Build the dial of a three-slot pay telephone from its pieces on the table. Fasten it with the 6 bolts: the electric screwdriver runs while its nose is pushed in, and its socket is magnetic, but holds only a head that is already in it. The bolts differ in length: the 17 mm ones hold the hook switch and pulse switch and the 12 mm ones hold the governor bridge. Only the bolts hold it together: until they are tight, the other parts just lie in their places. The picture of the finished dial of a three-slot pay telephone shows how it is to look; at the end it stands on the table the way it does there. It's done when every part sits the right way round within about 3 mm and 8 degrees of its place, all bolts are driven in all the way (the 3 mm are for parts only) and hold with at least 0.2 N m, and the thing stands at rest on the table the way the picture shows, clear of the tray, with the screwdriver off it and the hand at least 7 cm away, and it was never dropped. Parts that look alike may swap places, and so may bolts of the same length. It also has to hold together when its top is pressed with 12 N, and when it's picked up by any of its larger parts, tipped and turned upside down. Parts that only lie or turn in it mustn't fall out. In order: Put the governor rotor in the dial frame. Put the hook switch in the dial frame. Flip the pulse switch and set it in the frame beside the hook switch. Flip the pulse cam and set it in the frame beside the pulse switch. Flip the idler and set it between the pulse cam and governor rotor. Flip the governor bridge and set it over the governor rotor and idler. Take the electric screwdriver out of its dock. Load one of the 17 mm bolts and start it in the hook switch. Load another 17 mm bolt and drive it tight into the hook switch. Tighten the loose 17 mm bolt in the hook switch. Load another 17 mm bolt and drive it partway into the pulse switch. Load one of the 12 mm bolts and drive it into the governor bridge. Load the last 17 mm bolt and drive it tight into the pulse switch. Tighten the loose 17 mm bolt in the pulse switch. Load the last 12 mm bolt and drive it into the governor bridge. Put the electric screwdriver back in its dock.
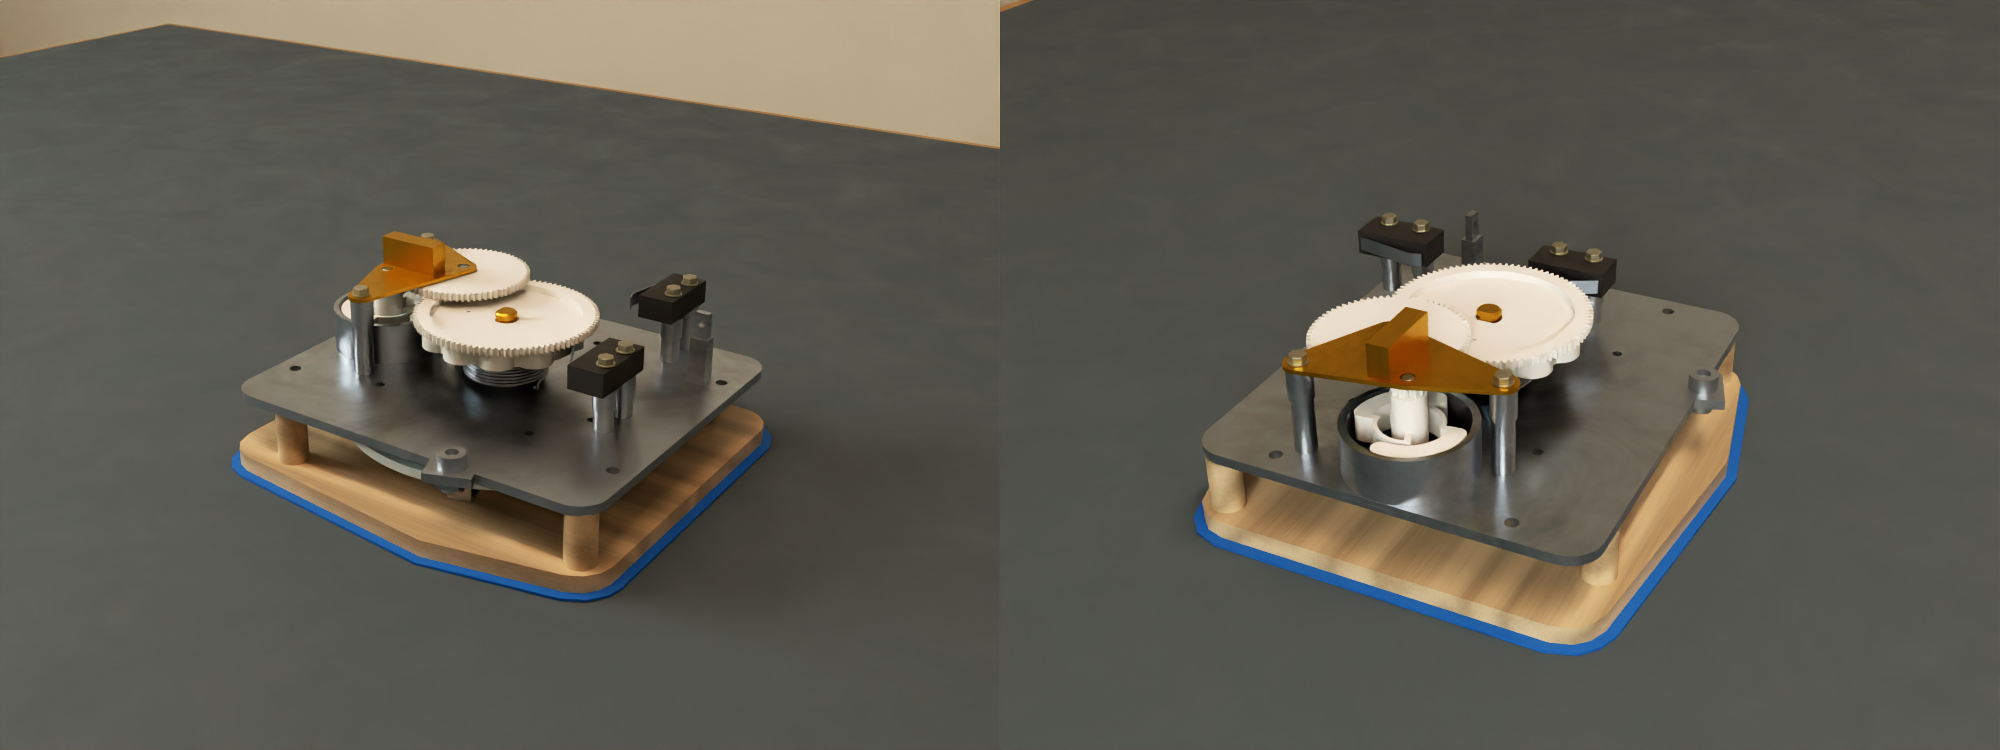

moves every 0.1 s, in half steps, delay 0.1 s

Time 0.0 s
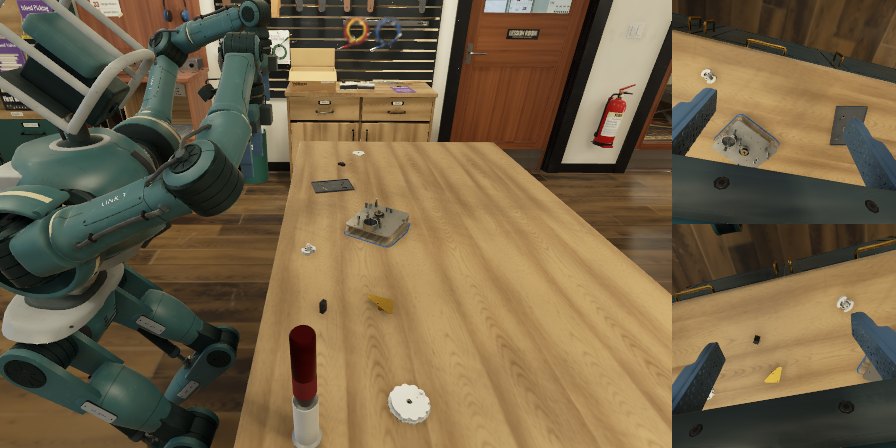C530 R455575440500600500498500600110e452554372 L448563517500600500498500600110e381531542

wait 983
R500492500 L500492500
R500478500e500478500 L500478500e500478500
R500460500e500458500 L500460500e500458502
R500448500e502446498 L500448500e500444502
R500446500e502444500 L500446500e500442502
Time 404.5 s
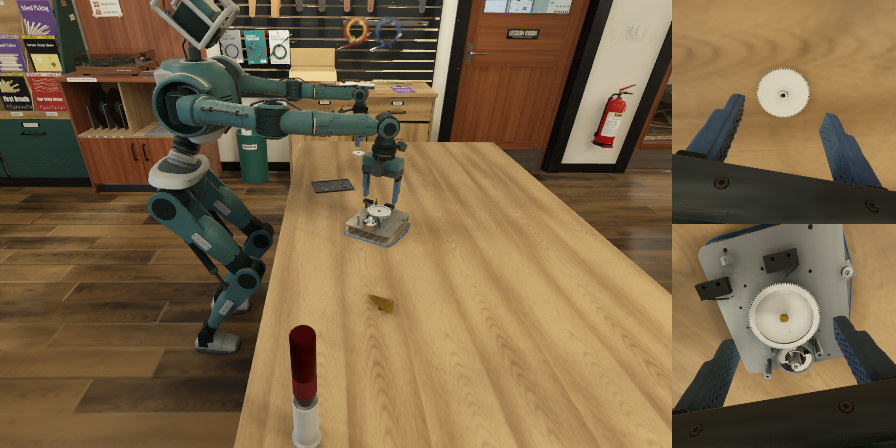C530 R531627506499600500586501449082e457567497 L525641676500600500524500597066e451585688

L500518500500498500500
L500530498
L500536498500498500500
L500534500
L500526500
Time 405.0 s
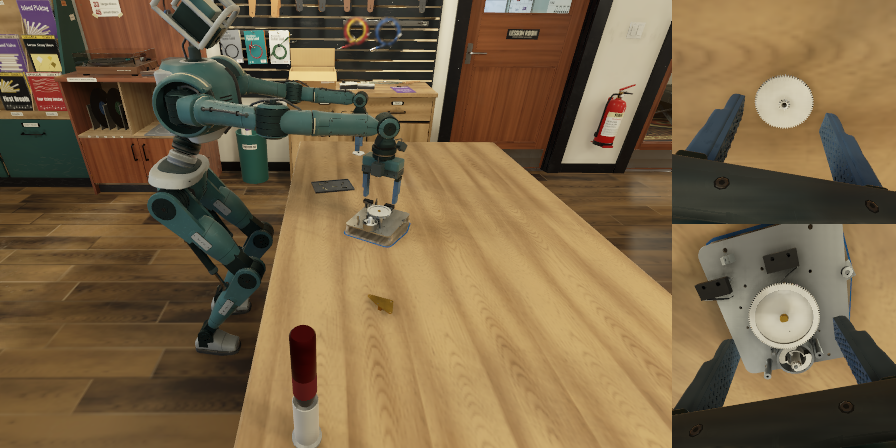C530 R531627506499600500586501449082e457567497 L525648676500600500523500597066e451587687

L500522500e502502496
L500518500
L500512500
L500508500
hold
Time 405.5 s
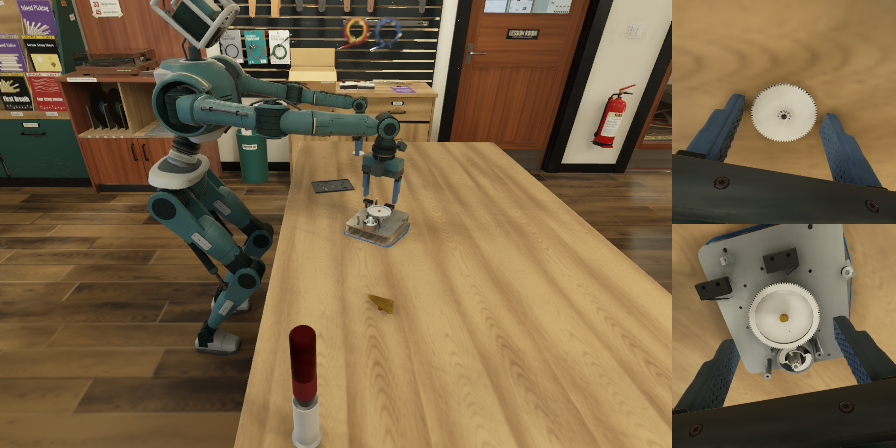C530 R531627506499600500586501449082e457567497 L525652676500600500523500597066e451589686

hold
L500500500500498500460
L500500500500498500460
L500500500500500500460
L500500500500500500490
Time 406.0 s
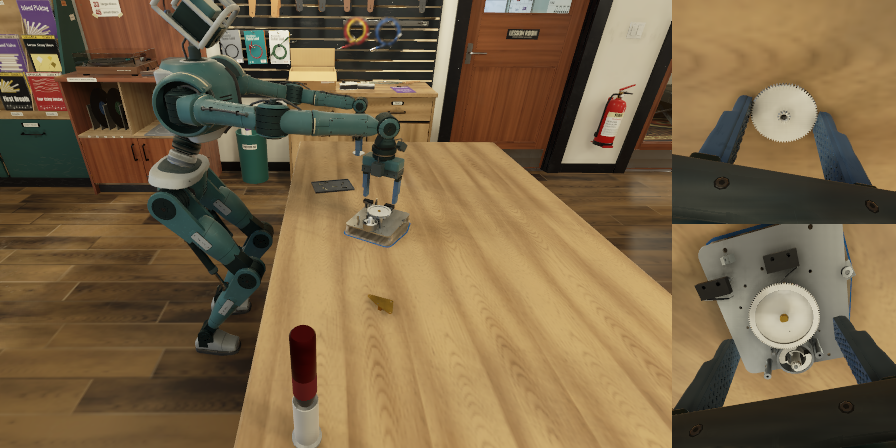C530 R531627506499600500586501449082e457567497 L525652676500600500522500598054e451589686

L500500500500500500490
L500500500500500500490
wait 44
R500500502500500500484 L500498500
R497498508504502500500 L500494500
R489496519510504501500 L500488500
R481492534520506500500 L500478500
R472490550530508502500 L500468496
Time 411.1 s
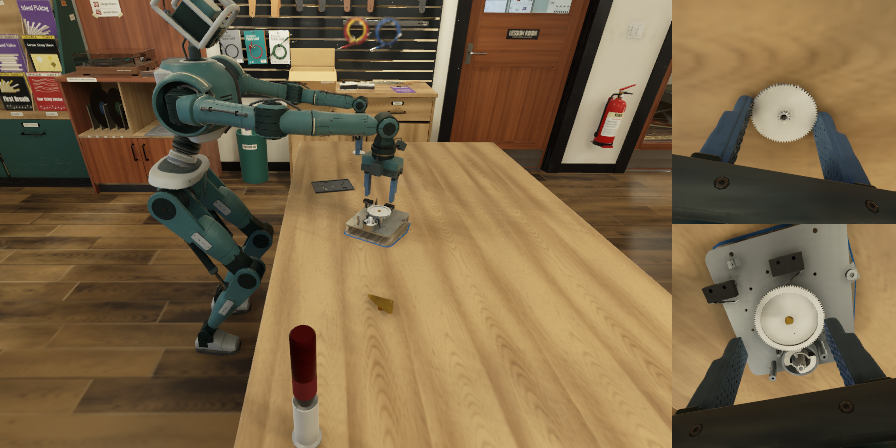C530 R531627508499600503585502448066e456567496 L525651676500600500522500597054e451588686

R465484565538512503500e473502458 L495460488494496500500
R460482577544514505500 L492456477488492501500e495486514
R456478584548516504500e466512454 L485456461480484504500
R452480584551514508500 L475460442470476506500e486510523
R453468590555514508500e467518460 L468454420460468507500
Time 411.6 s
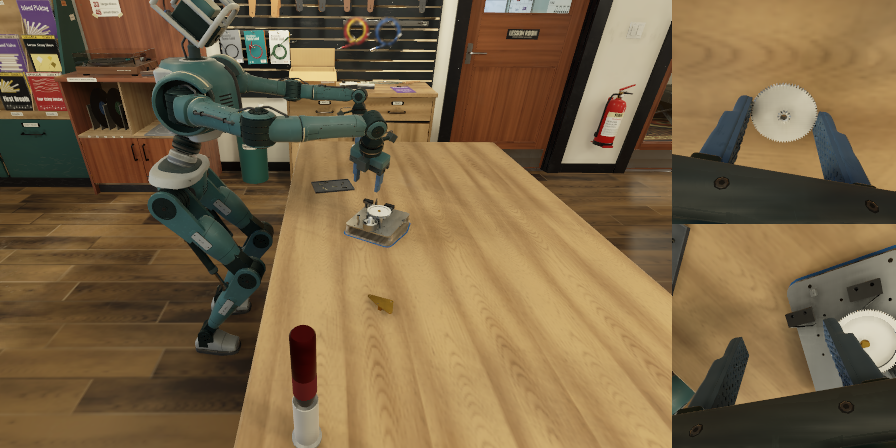C530 R521623524499593536579523443066e449570485 L523642671499600492516508598054e450585689

R449474592555514512500 L459464407453464512500
R453466592555514512500 L460458399449462514500
R453472586553512512500 L460460397449462518500
R454472582551510512500 L462462401449464520500
R454470582551510514500 L462462403450466522500
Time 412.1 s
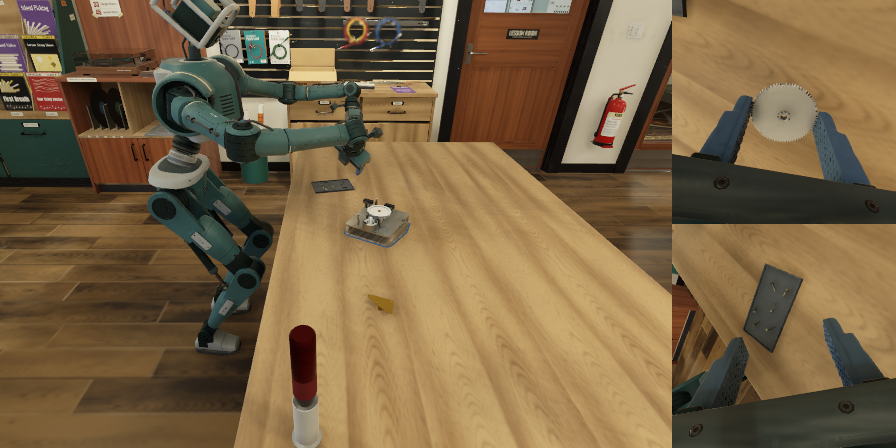C530 R509615547498566575569555453066e441577476 L514631648499589454484545588054e443591695

R452466584553508516500 L460460401450468526500e475532512
R450466584555508516500e479546494 L460458397448470530500
R454468580553506516500 L460456399448474532500
R459470571547504514500 L460454401447476534500
R464476557539502513500 L460452403447480536500
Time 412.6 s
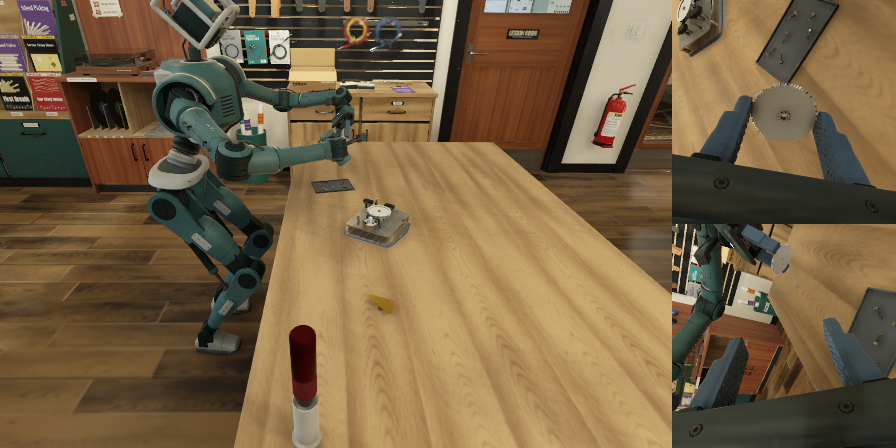C530 R497607569499525597557580480066e435588474 L504620622499560420449569552054e437600697

R471482544531502510500 L460454403447482538500
R482488529521502506500 L463454407449486538500
R489492519512500503500 L465456414453490538500
R497496508506500502500 L470462430460494531500
R498498502 L478472446470496524500e490530479
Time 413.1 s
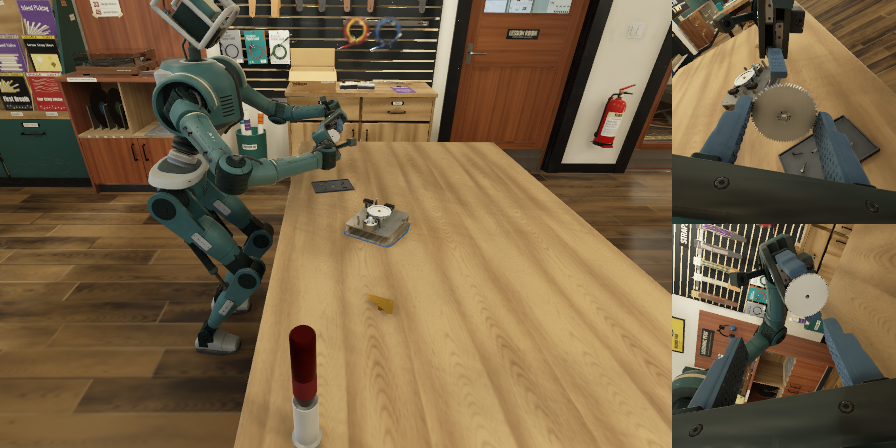C530 R490603579499501600550586499066e433597476 L494608597499518402421561511054e432613691

L485480463479496518500
L488488477487498511500
R500500500
L498498496
L500500500500500500500
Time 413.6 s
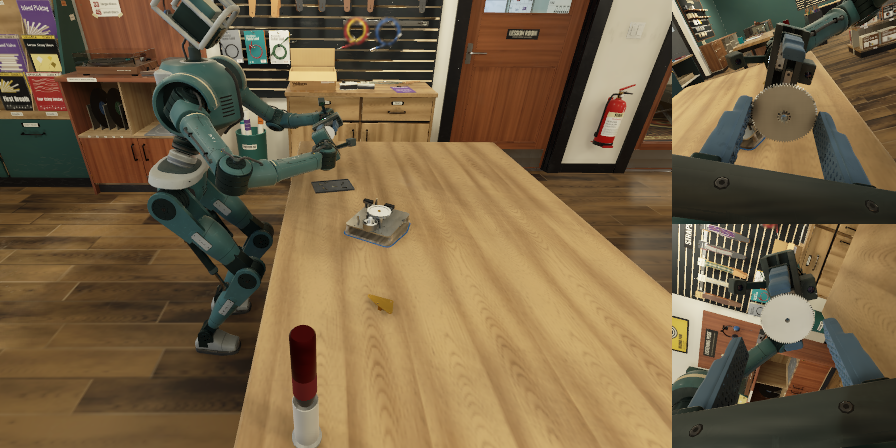C530 R490602579499500600550587500066e433597476 L491603588501500400413550499054e431618687

L500500500
hold
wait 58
R500500502501500492500
R500500502501500482500
R500502504499500464500
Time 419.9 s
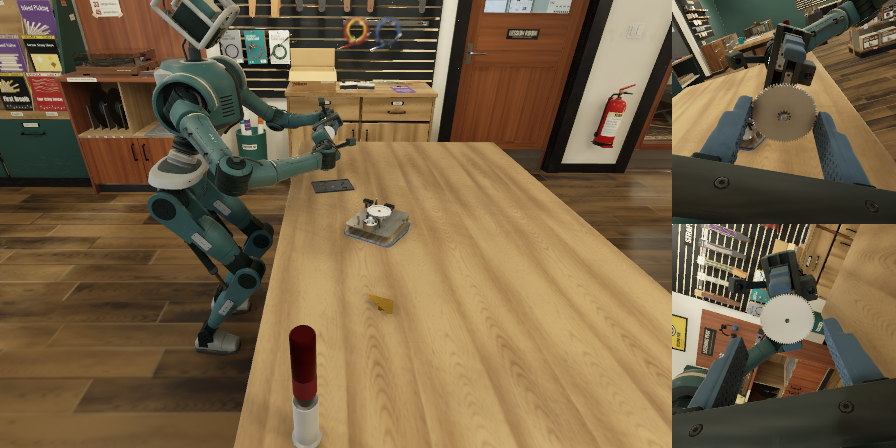C530 R490602580499500600553585501066e433597476 L491603588501500400413550499054e431618687

R500504506500500448500
R500502506501500438500
R502502506501500436500
R501502510500500444500e501512510
R501502514501500458500
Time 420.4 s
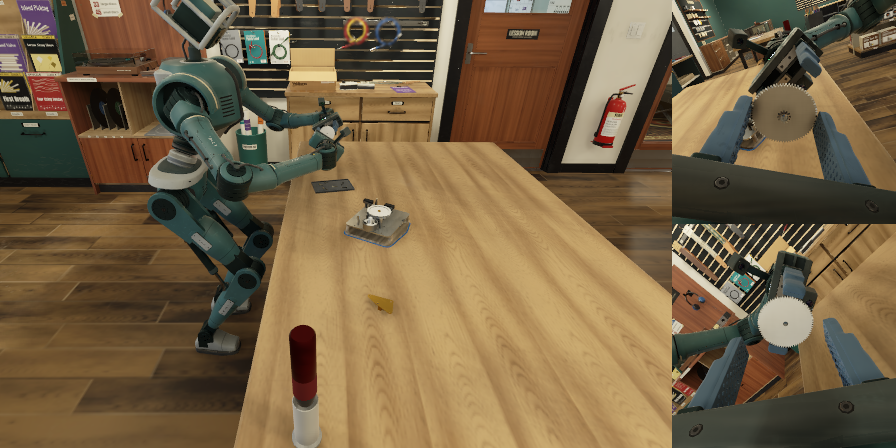C530 R490603581499500600587550501066e433602478 L491603588501500400413550499054e431618687

R500500520500500476500
R500502522499500490500
R500502524500500498500
R500500524
R502500520
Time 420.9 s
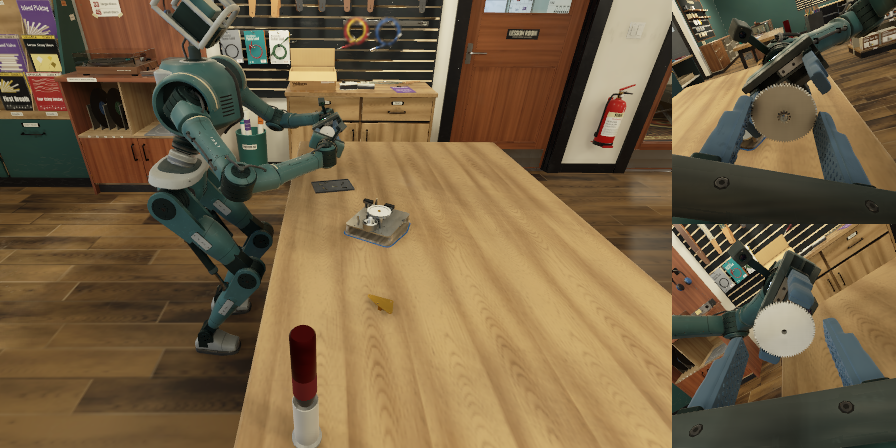C530 R490603586499500600593536501066e434604481 L491603588501500400413550499054e431618687

R501500514
hold
hold
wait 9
R500500502
hold
